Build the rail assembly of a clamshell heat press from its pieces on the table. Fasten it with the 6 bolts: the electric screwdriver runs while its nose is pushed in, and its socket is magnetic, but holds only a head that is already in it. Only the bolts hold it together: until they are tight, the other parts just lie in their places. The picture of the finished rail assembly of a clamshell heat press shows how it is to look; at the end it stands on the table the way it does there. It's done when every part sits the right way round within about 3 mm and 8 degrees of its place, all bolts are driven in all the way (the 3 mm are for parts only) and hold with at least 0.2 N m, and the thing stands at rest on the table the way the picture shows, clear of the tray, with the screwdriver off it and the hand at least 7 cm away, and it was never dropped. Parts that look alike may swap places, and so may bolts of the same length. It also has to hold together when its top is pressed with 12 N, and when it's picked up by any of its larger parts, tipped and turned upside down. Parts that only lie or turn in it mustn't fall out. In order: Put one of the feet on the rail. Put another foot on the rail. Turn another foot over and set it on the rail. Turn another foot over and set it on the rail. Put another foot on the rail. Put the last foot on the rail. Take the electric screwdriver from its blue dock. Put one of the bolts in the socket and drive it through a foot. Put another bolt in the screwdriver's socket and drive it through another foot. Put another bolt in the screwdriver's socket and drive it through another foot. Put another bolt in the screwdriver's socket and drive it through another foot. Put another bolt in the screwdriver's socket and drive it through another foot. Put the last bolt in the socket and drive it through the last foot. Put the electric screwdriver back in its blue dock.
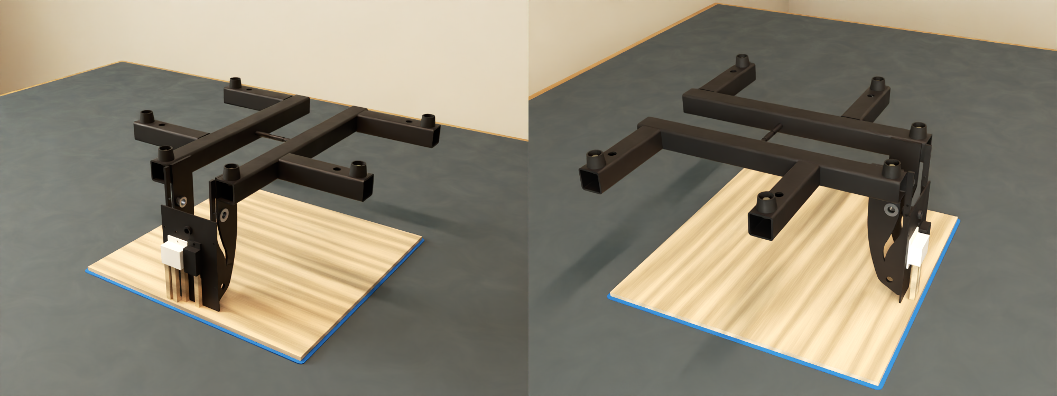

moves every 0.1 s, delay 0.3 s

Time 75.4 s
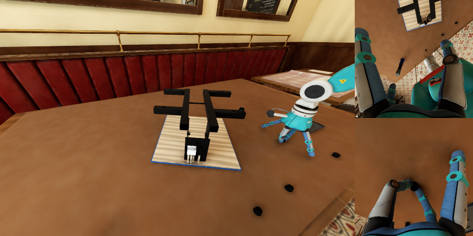C535 R607587343500600500591500542012t500488623i588500615m500513623r412500615e627479299 L484468299500600500591500541126t500573623i596500608m500427623r404500608e424435264 E476534

Ri498500501r502500501
Ri498500501r502500501
Ri498500501r502500501
R500493499
R500485500
R495475504
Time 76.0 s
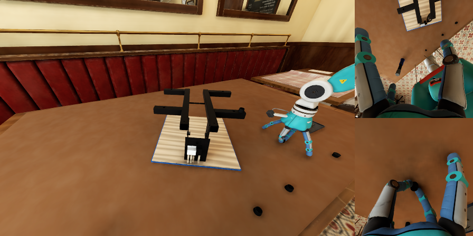C535 R607587343500600500591500542012t500488623i583500618m500513623r417500618e627479299 L484468299500600500591500541126t500573623i596500608m500427623r404500608e424435264 E476534

R488466510
R479461515
R474460518
R472460520
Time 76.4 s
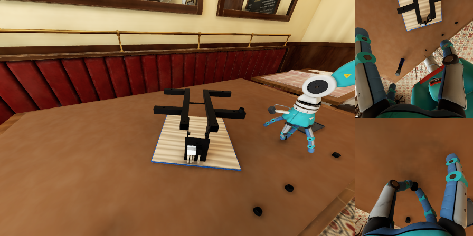C535 R605580344500600500591500542012t500488623i581500619m500513623r419500619e628473298 L484468299500600500591500541126t500573623i596500608m500427623r404500608e424435264 E476534

R470459521
R469460522
R471461523
R472462523
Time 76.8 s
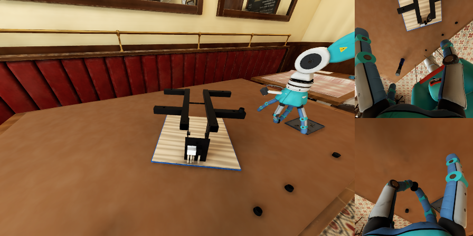C535 R594563352500600500591500542012t500488623i581500619m500513623r419500619e625469301 L484468299500600500591500541126t500573623i596500608m500427623r404500608e424435264 E476534

R472463522e483495517
R471465523
R469466524
R467469525
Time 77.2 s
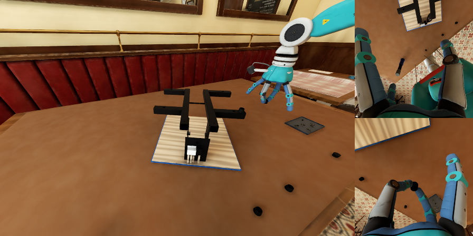C535 R581546362500600500591500542012t500488623i581500619m500513623r419500619e619467308 L484468299500600500591500541126t500573623i596500608m500427623r404500608e424435264 E476534

R466474525
R470483523
R475493519
R481504515
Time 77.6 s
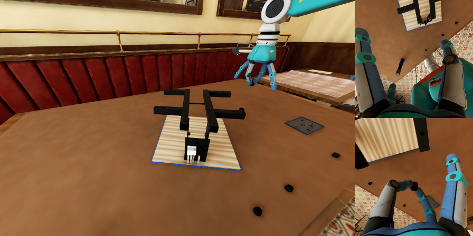C535 R567533373500600499591500542012t500488623i581500619m500513623r419500619e608468317 L484468299500600500591500541126t500573623i596500608m500427623r404500608e424435264 E476534

R486511511
R492513506
R497510502
R500505500
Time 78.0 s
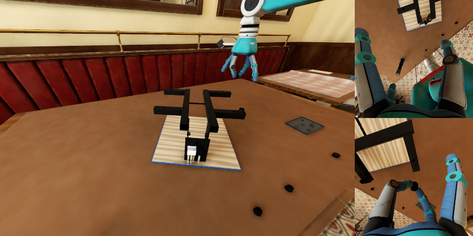C535 R557533381500600499591500542012t500488623i581500619m500513623r419500619e597471323 L484468299500600500591500541126t500573623i596500608m500427623r404500608e424435264 E476534

hold
hold
hold
hold
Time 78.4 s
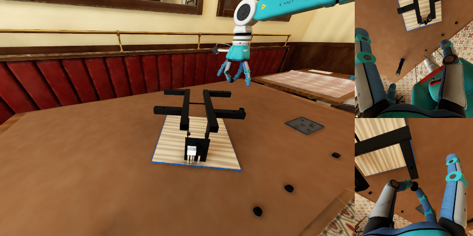C535 R555537382500600500591500542012t500488623i581500619m500513623r419500619e596473323 L484468299500600500591500541126t500573623i596500608m500427623r404500608e424435264 E476534

hold
hold
hold
hold
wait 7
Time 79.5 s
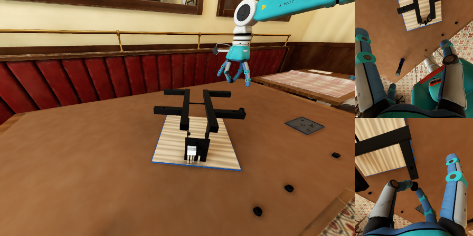C535 R555537382500600500591500542012t500488623i581500619m500513623r419500619e596473323 L484468299500600500591500541126t500573623i596500608m500427623r404500608e424435264 E476534

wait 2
R500499499
R500503499
R500509498
R500515498
R500518499
R500516500
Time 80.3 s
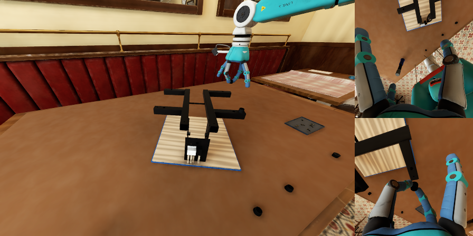C535 R555539382500600500591500542012t500488623i581500619m500513623r419500619e596474323 L484468299500600500591500541126t500573623i596500608m500427623r404500608e424435264 E476534

R501512499
R501507499
R500503499
R500500500
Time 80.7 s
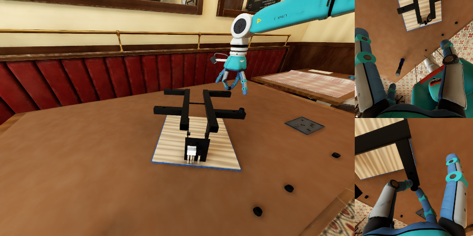C535 R555547382500600500591500542012t500488623i581500619m500513623r419500619e595477323 L484468299500600500591500541126t500573623i596500608m500427623r404500608e424435264 E476534

Rt500504498m500494497
Rt500501499m500498499
Rt500499500m500501500
Rt500498500m500502500
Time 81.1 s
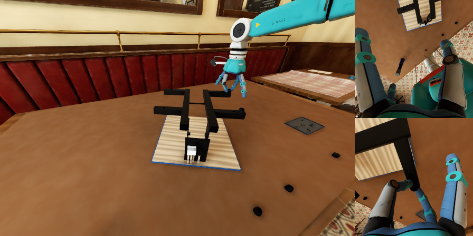C535 R555548382500600500591500542013t500487623i581500619m500513623r419500619e594478323 L484468299500600500591500541126t500573623i596500608m500427623r404500608e424435264 E476534

Rt500497500m500504500
Rt500496500m500505500
Rt500490500i507500496m500510500r493500496
Rt500490500i510500493r490500493
Rt500491500i511500492r489500492
Rt500497500i509500493r491500493
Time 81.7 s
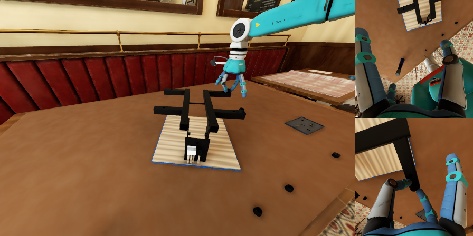C535 R555548382500600500591500542023t500482623i582500618m500519623r418500618e594478323 L484468299500600500591500541126t500573623i596500608m500427623r404500608e424435264 E476534

hold
Ri504500497r496500497
hold
hold
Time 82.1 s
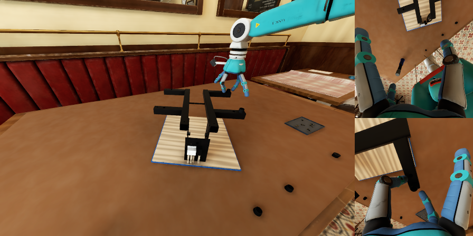C535 R555548382500600500591500542037t500475623i594500610m500525623r406500610e594478323 L484468299500600500591500541126t500573623i596500608m500427623r404500608e424435264 E476534

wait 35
R500497499
R501491499
R500484498
R497479495
R493477490
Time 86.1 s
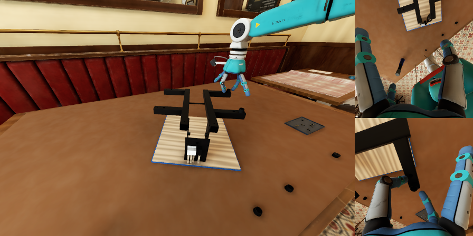C535 R555548382500600500591500542037t500475623i596500609m500525623r404500609e595478323 L484468299500600500591500541126t500573623i596500608m500427623r404500608e424435264 E476534

R485478479
R476481469
R471484462
R468487459
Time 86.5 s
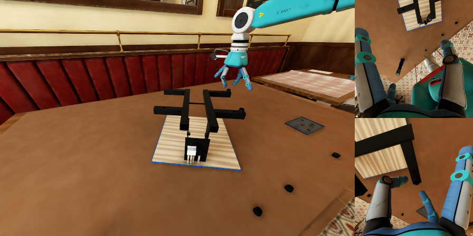C535 R553539379500600500591500542037t500475623i596500609m500525623r404500609e597473322 L484468299500600500591500541126t500573623i596500608m500427623r404500608e424435264 E476534

R466490460
R466493460
R466494460
R466495460
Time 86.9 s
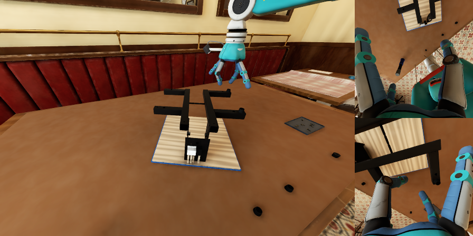C535 R540534363500600500591500542037t500475623i596500609m500525623r404500609e599470322 L484468299500600500591500541126t500573623i596500608m500427623r404500608e424435264 E476534

R466497460e482500507
R468499459
R468501458
R468504456
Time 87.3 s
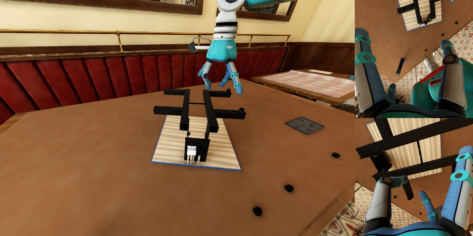C535 R525532346500600500591500542037t500475623i596500609m500525623r404500609e593470324 L484468299500600500591500541126t500573623i596500608m500427623r404500608e424435264 E476534

R471505456
R474508455
R476510455
R477512455e467513504
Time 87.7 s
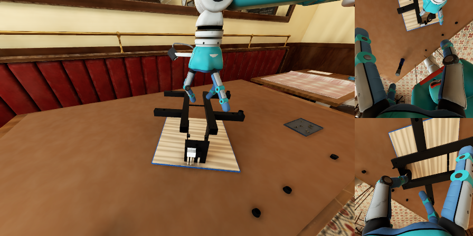C534 R515538329500600500591500541037t500475623i596500609m500525623r404500609e585478329 L487473301500600500591500541126t500573623i596500608m500427623r404500608e427439266 E476534

R482516454
R488519452
R493521453500500500500
R497524455
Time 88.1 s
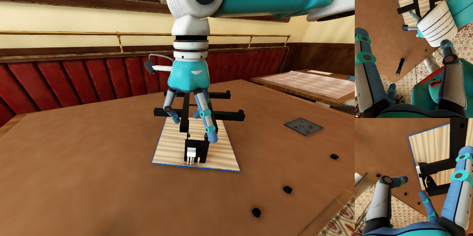C534 R504544309500600500591500541037t500475623i596500609m500525623r404500609e572484330 L487472301500600500591500541126t500573623i596500608m500427623r404500608e427440266 E476534

R500526455
R503528455
R504530458
R504531461
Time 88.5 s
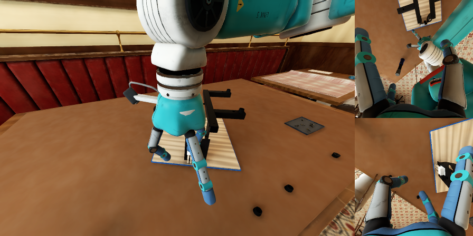C535 R498550288500600500591499542037t500475623i596500609m500525623r404500609e557491326 L484468299500600500591500541126t500573623i596500608m500427623r404500608e424435264 E476534

R505531464
R506531468
R506529475
R505524483
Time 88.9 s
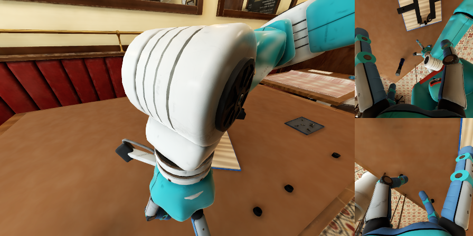C535 R500564270500600500591500542037t500475623i596500609m500525623r404500609e550505320 L484468299500600500591500541126t500573623i596500608m500427623r404500608e424435264 E476534

R502516491
R501509495
R500503498
hold
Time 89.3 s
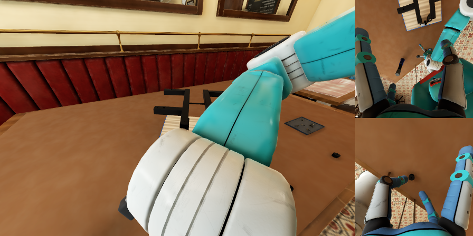C535 R502576261500600500591500542037t500475623i596500609m500525623r404500609e548514315 L484468299500600500591500541126t500573623i596500608m500427623r404500608e424435264 E476534

hold
hold
hold
hold
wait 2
